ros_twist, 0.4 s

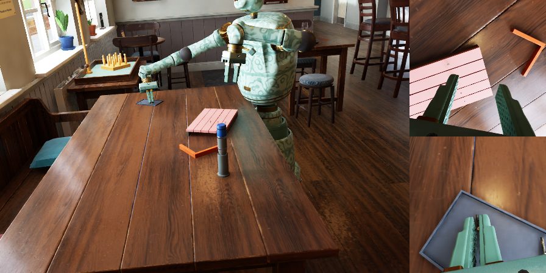R 581 -416 19, 21 65 -73, 95 -30 0, 6. L 514 321 271, 21 0 -98, 96 17 21, 47. Base. Camera 1481 1599 683, -49 -78 -39, -83 56 -6

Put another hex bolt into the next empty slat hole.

right_twist: {linear: {x: 0.006, y: 0.010, z: 0.058}, angular: {x: -0.04, y: -0.04, z: 0.02}}
right_gripper: {position: 0.000}
left_twist: {linear: {x: 0.000, y: 0.000, z: 0.000}, angular: {x: 0.00, y: 0.00, z: 0.00}}
left_gripper: {position: 0.047}
cmd_vel: {linear: {x: 0.000, y: 0.000}, angular: {z: 0.000}}
